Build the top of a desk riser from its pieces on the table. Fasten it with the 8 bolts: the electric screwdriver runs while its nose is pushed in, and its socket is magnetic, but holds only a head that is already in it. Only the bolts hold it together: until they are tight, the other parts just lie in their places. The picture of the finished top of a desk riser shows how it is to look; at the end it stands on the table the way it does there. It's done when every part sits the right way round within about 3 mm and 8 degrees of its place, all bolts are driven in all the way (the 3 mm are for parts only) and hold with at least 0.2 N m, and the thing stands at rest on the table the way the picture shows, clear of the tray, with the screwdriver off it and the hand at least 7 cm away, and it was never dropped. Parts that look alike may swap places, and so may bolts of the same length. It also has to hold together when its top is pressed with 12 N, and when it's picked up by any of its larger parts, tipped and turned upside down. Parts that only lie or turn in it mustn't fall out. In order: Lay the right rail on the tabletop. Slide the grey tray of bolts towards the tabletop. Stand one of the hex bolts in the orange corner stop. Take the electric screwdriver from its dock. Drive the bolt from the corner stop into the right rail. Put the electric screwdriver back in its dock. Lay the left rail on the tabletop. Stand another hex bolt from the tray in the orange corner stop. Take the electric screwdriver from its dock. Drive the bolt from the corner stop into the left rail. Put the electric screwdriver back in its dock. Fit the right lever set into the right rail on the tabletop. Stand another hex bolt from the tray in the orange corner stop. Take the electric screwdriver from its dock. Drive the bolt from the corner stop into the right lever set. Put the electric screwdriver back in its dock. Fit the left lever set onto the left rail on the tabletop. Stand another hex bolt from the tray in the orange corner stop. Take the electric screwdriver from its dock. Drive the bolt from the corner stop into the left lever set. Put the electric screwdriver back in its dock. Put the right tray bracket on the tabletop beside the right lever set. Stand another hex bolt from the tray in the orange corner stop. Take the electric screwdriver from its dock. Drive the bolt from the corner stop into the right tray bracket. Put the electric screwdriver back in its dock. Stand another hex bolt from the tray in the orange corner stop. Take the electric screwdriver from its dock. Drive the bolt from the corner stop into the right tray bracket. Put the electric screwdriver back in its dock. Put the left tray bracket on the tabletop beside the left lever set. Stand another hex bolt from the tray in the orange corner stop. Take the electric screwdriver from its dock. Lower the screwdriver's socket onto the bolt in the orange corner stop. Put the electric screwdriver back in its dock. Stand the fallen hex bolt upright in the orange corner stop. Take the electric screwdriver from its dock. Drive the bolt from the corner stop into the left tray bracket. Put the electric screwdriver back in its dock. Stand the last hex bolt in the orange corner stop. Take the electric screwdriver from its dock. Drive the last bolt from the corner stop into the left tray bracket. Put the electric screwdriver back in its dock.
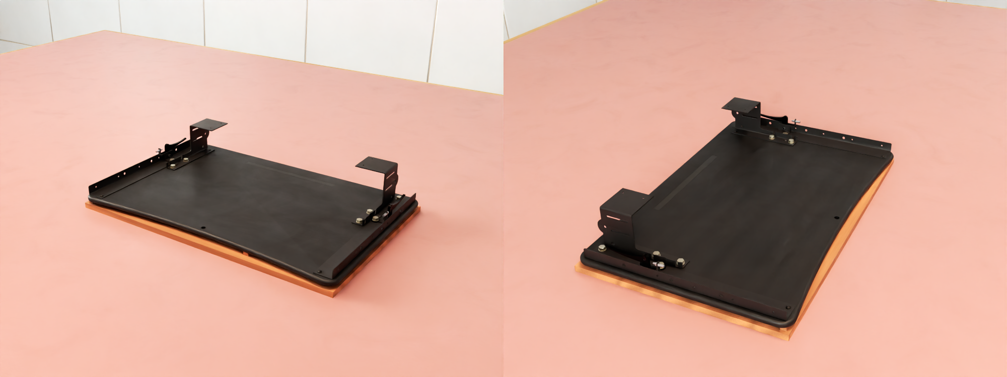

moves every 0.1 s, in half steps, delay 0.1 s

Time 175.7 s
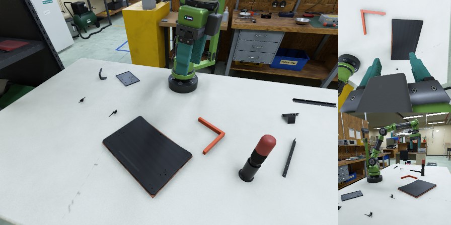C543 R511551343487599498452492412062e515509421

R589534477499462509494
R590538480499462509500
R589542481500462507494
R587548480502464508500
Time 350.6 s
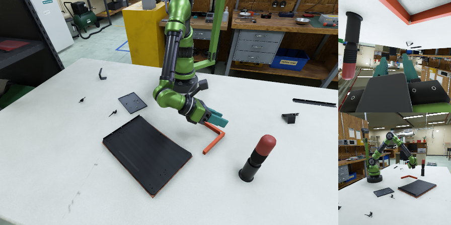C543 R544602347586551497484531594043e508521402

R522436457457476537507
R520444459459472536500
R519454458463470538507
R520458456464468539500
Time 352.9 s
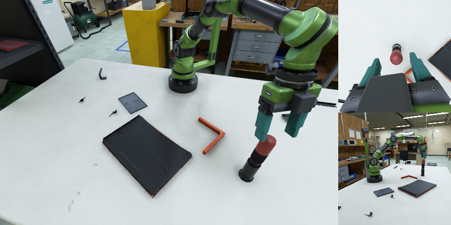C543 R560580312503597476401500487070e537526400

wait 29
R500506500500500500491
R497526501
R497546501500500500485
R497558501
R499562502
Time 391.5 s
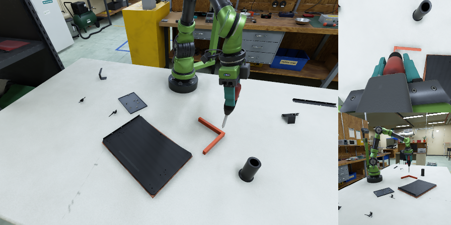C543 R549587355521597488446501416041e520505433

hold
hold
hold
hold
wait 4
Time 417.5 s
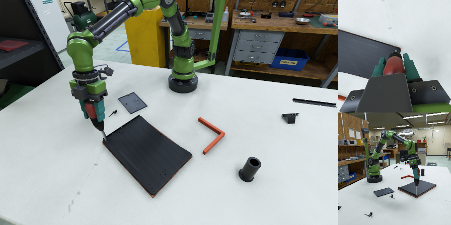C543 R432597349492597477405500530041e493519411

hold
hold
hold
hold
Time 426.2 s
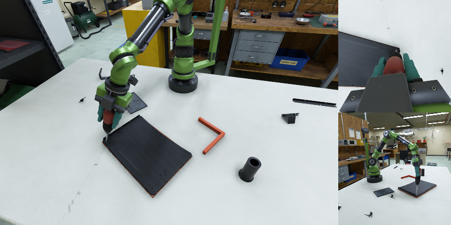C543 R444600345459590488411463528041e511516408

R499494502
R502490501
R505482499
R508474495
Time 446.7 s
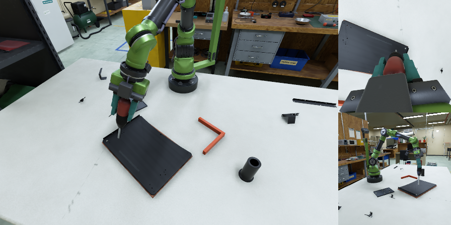C543 R462586339464592483407467518041e515511417

R596470474498482492500
R596474474498482492500
R598478470499480490500
R600480470499480490500
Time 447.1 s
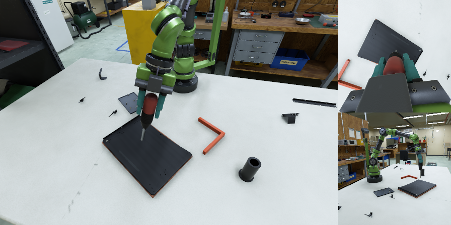C543 R483580334473594477404474505041e518510420

R605482470499480490500
R604482472499480490500
R601484472502480489500
R599486471502480489500
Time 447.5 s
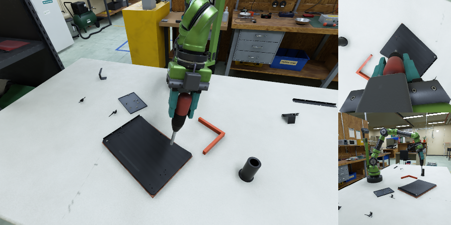C543 R506576327484595474402481490041e522510419

R599488471502480489500
R600488470502478489500
R600494470502478492500
R600498470502480492500
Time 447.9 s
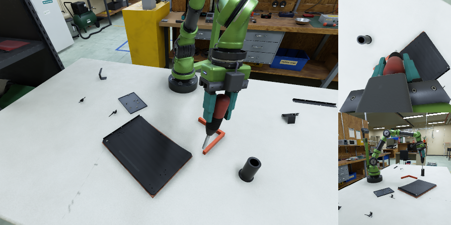C543 R528573321496597474404489474041e525514413

R602502471503480490500
R593502474503482490500
R582502477502484492500
R561504484501488494500
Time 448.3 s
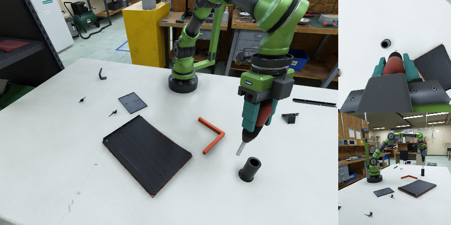C543 R550574315506597478409497460041e531521404

R540512489500492496500
R519512493
hold
hold
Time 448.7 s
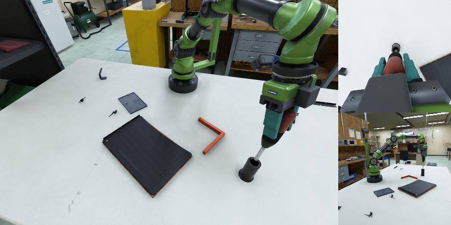C543 R560576312511597479411500454041e534526399

hold
hold
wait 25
R500502500
R502516501
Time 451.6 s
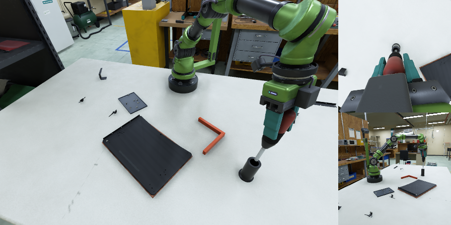C543 R560576312511597479411500454041e534526399

R501532503
R501546503
R500554500
R500556500
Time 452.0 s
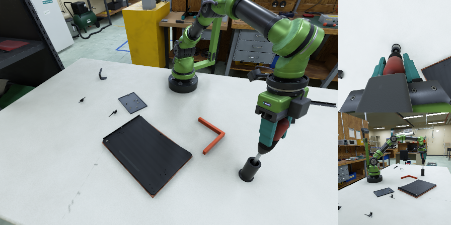C543 R560585312511597479411500454041e534526399

R500552500
R500540500
R499528502
R499520502
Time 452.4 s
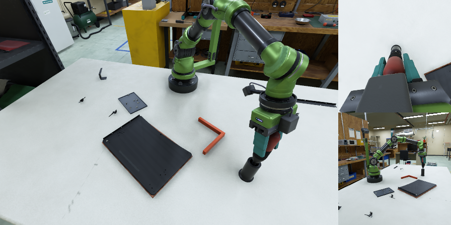C543 R560596312511597479411500454041e534527398

R500516500
R500516500
R500514500
hold
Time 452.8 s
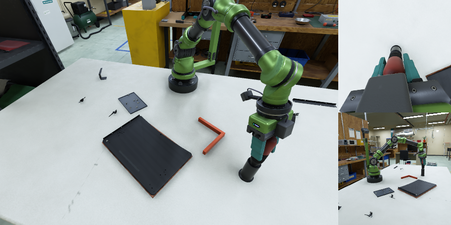C543 R560600312511597479411500454041e535528398

R500500500
hold
hold
hold
R500502500500500500517
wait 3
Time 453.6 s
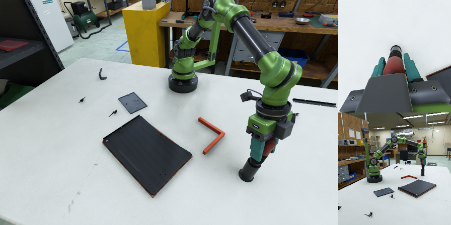C543 R560600312511597479411500454050e535528398

hold
hold
R500498500
R500484500
R500464500
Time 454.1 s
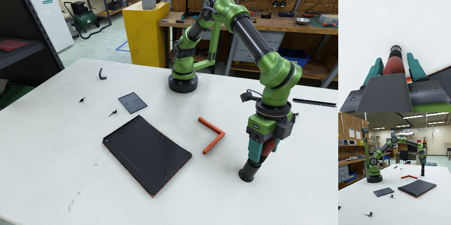C543 R560600312511597479411500454058e535528398

R500448500
R500438500
R500440500
R500450500
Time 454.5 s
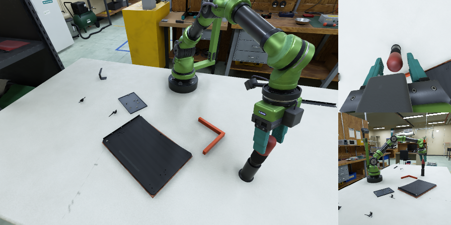C543 R560588312511597479411500454058e534526399

R500462500
R500474500
R500486500
hold
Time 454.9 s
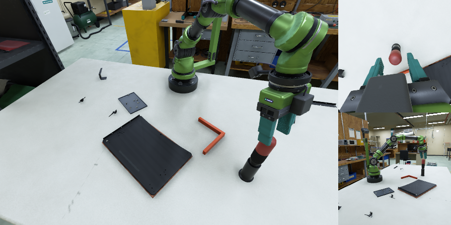C543 R560581312511597479411500454058e534526399

hold
hold
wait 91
R504492505500498500500
R511474509
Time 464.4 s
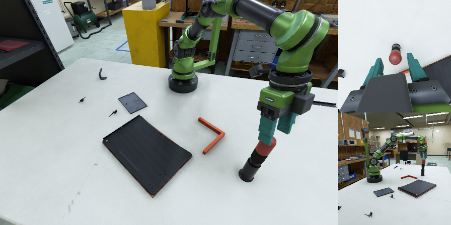C543 R560580312511597479411500454058e534526399

R530474523500494500503
R553490544500488500500
R571504560500484500495
R579506567500484500500
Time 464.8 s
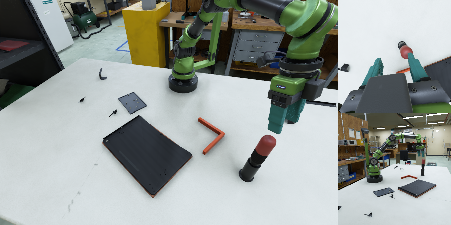C543 R569577319512597479415500448061e536523403

R581506568500484500490
R580508565500482500500
R576512563500482500496
R576516560501484498500
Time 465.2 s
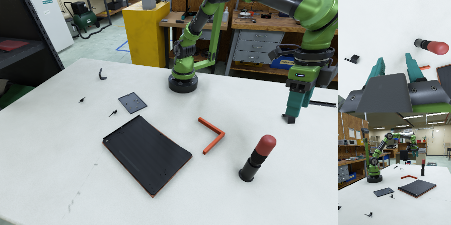C543 R586578334515597481422499437047e539518412

R578516561501484498497
R575518562500484500500
R574522564500484500500
R572528563500484500500
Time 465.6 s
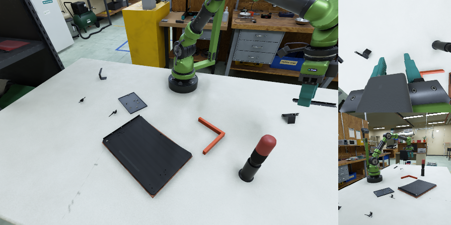C543 R603582348517597483431500428044e544517417

R572532563500484500495
R569534563500484500500
R568534562501484498500
R569534563501484498500
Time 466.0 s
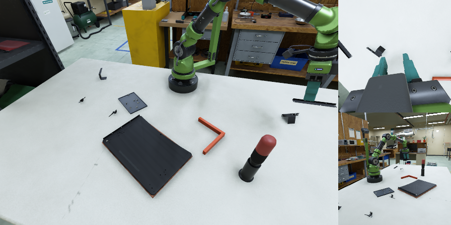C543 R619589362519597485440499420039e549518420

R571538564500484500494
R569538563498484499500
R569542563499484497500
R568544565501486498500
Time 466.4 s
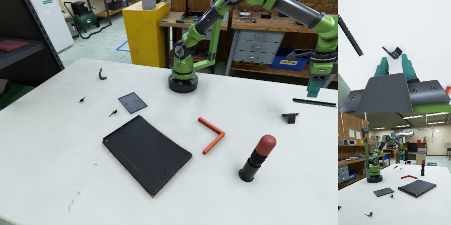C543 R634598376521597487450500413033e557521422

R567546564500486500500
R566546561500484500500
R564548560500486500500
R564550560499486497500
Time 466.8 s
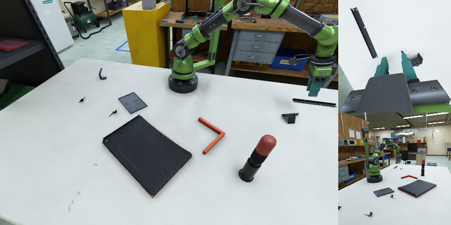C543 R649608390522597490460500408033e566528424

R564548560499486497500
R559546557500486500500
R550546549500488500500
R538544537501492498500
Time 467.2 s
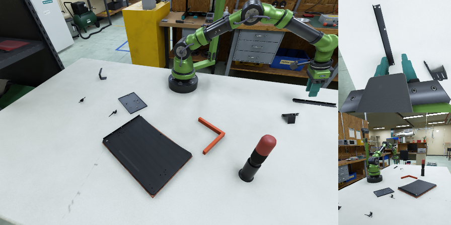C543 R662619403523597492470500405033e576538427

R525540524501494498500
R512534512
R505524503
hold
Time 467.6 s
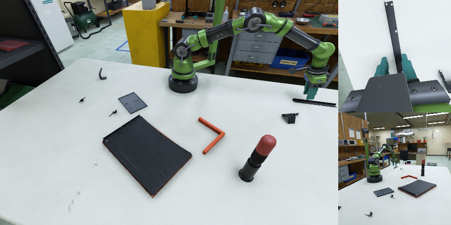C543 R667627407524597494474500404033e582546428

R500502500
hold
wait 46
R500500500500500500487
R500508500
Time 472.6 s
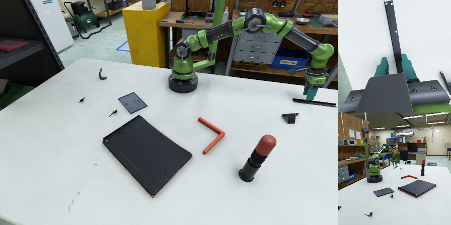C543 R667628407524597494473500404033e582546428

R502518501498500499484
R503524502
R503522499
R501514498
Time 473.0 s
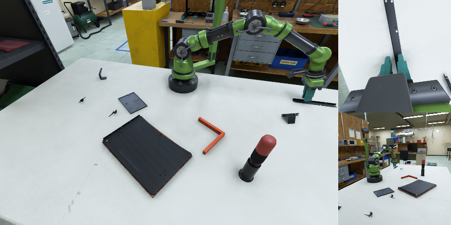C543 R667632407525597493473500404017e583548428

hold
hold
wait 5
R502500501499500502497
hold
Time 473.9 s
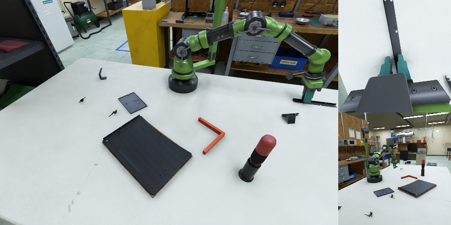C543 R668633407525597493473500404017e583549428

R500500500500500500500
hold
R500500500500500500497
hold
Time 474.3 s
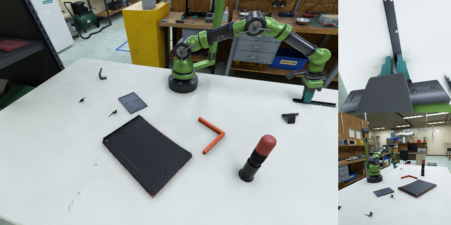C543 R668633407524597493473499404011e583549428

R500500500500500500497
hold
R500500500500500500497
hold
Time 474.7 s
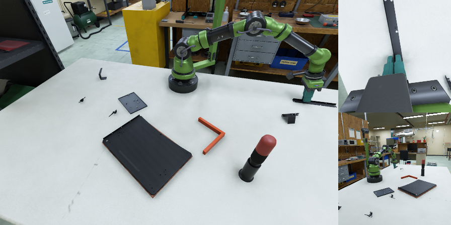C543 R668633407524597493473499404001e583549428

hold
hold
hold
hold
hold
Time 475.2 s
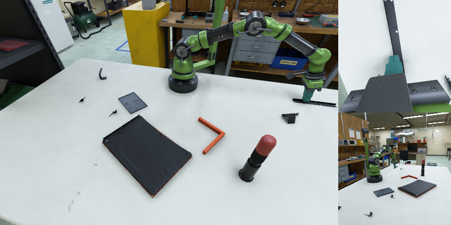C543 R668633407524597493473499404000e583549428

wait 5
R500498500
R502486501
R502472501
R500468500
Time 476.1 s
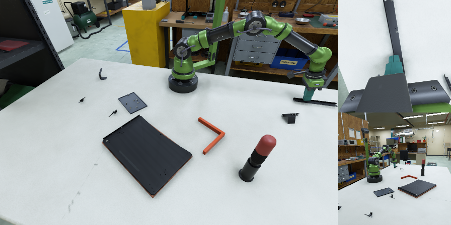C543 R668631407524597493473499404000e583548429

R500472500
R500482500
hold
hold
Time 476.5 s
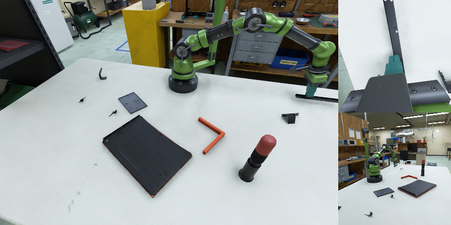C543 R668626407524597493473499404000e582546429

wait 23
R494486494500502500500
R487464487500504500500
R474444477500510500500
R461430464502516501500
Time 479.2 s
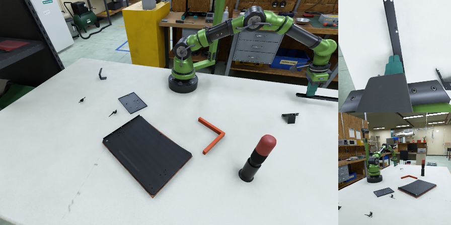C543 R666622406524597492472499404000e581543429

R453424458502520501500
R449422460500522500500
R448422459500522500500
R447422456502520501500
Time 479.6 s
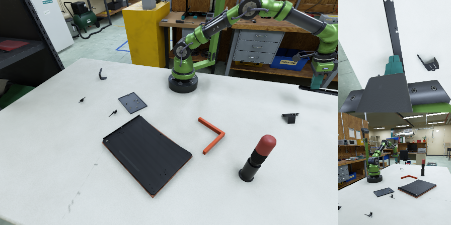C543 R657606398523597489459500409000e572532428

R445424455501522503500
R444426457499522502500
R441428455500522500500
R440430452500524500500
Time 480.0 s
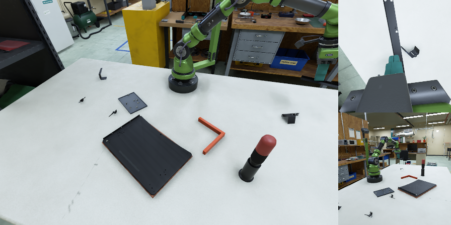C543 R645589388521597486444500417000e563523428

R439434451501524503500
R436436452502524501500
R429442447500528500500
R423450449499528502500
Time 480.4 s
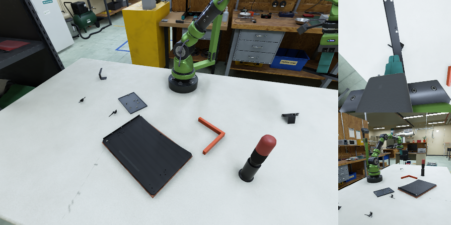C543 R631574377518597483430500429000e555517428

R417460447499530502500
R416468446502532501500
R413474447502532501500
R412478449500530500500
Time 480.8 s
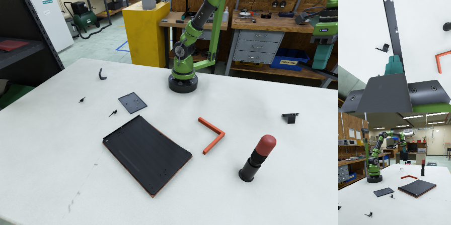C543 R613565366513597480415500447000e547513428

R411484450500532500500
R408490451499532502500
R408494456499532502500
R407500457500532500500
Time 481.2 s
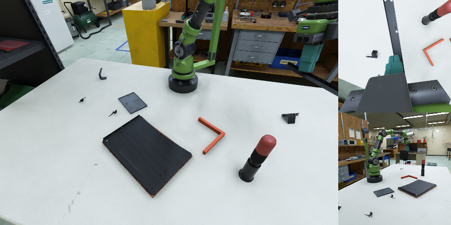C543 R593561354507597477405500469000e540511428

R404504458500532500500
R403508460500534500500
R403514462499534502500
R403520462499532502500
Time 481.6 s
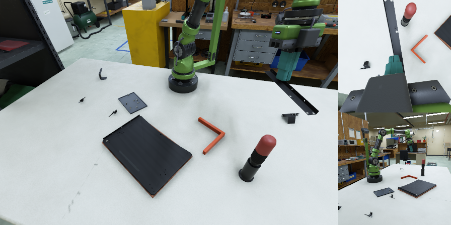C543 R572562345502597476400500494000e535509428

R405528463500532500500
R408536467500532500500
R412548472499530502500
R417560475499528502500
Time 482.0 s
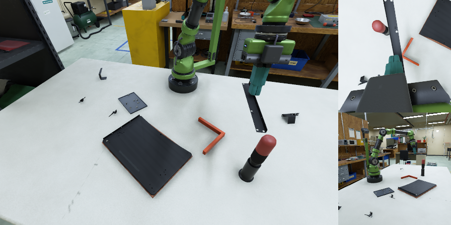C543 R551568337496597477402500519000e532509426

R422566478500526500500
R423568481500524500500
R425572485499524502500
R429576485499524502500
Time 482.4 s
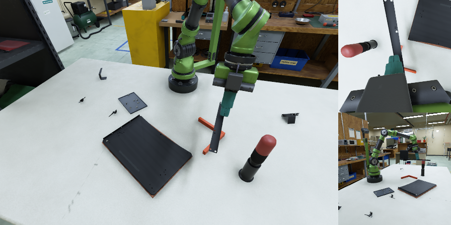C543 R533582332491597478408500538000e530511421

R432576485500524500500
R432578485498522499500
R434578486497522501500
R436578489499522502500
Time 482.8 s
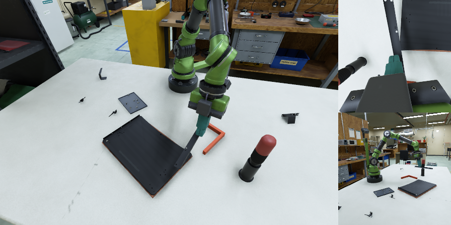C543 R517600329487597480416500554000e530515413

R443574489500520500500
R453566488500516500500
R464554490500512500500
R474544493497510501500
